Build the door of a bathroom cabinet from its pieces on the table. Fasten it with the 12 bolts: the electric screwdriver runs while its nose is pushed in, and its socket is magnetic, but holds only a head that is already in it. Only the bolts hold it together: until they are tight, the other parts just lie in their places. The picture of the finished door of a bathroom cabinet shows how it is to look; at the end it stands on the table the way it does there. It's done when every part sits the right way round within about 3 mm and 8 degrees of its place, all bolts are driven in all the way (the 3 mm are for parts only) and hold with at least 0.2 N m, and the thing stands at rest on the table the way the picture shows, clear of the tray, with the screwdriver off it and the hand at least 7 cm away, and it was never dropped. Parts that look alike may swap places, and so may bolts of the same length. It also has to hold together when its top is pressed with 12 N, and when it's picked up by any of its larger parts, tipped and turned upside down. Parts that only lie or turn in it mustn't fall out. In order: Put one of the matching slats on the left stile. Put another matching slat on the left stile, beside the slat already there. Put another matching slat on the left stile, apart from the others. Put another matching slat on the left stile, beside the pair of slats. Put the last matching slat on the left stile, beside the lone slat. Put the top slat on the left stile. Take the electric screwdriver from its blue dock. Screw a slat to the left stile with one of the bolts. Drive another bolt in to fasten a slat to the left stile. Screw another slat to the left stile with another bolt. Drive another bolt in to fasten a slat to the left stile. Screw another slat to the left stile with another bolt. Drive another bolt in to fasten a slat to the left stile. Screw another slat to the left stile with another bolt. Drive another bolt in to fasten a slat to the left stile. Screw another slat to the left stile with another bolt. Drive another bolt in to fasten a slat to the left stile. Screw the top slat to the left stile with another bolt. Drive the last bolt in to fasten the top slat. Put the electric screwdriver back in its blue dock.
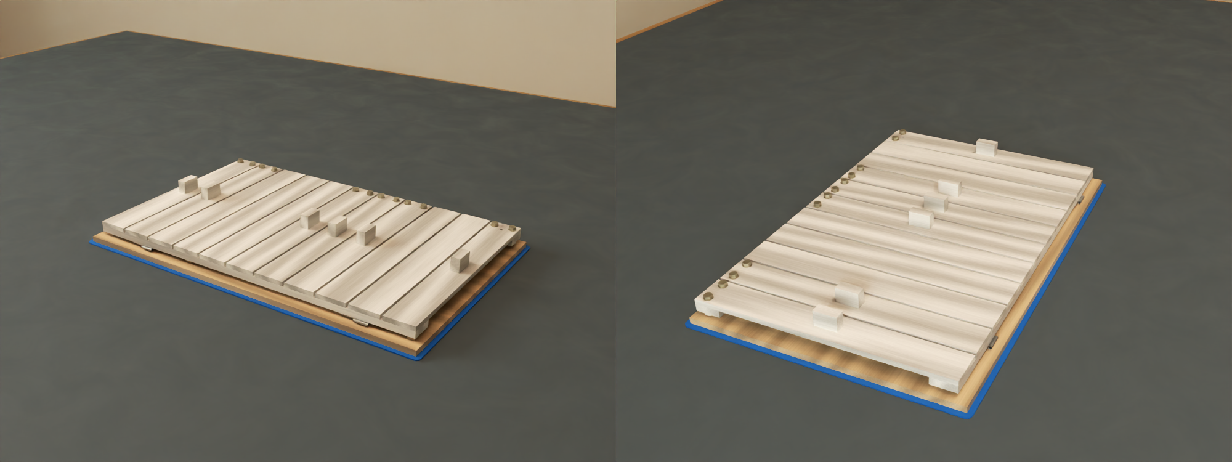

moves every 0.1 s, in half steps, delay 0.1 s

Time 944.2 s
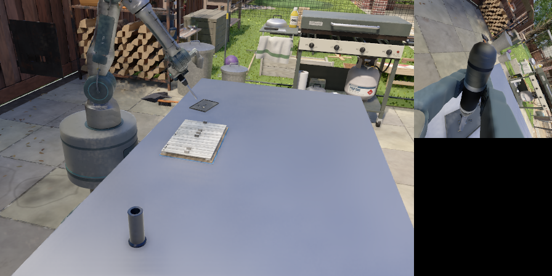C527 R471627676494551586573443539026e410525611

R491542578497476470500
R491548559500478472500
R491548535501482477500
R493542513500488484500
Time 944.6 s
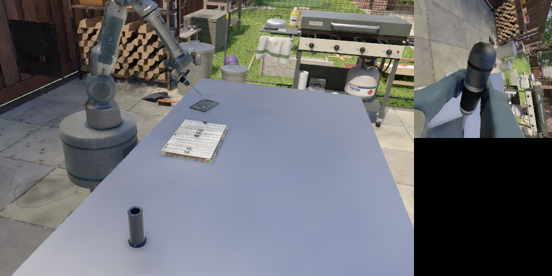C527 R469636693490554583552432551026e418528619

R496530501501494492500
R496516498499498496500
R498506497
hold
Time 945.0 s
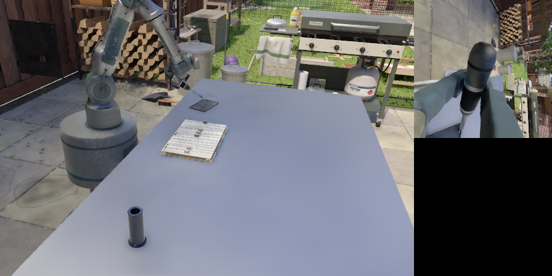C527 R468643695489554583544427553026e424530621

hold
hold
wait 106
R498496497500496500500
R499500488500492500500
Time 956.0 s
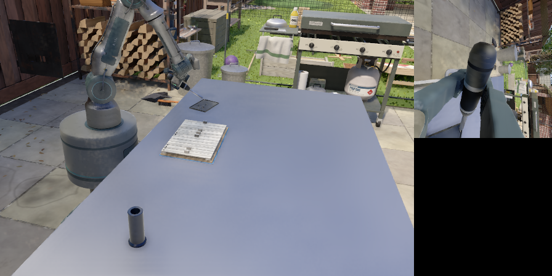C527 R468644695489555583544428553026e424530622

R501502484500490500500
R504506488
R502506496
R500504500
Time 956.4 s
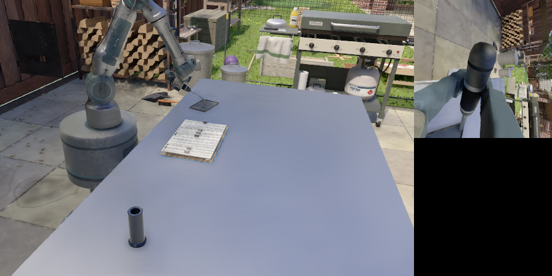C527 R469645692485555582541428555026e427531621

R502502499499500498500
R503502498
R508500497
R511500495
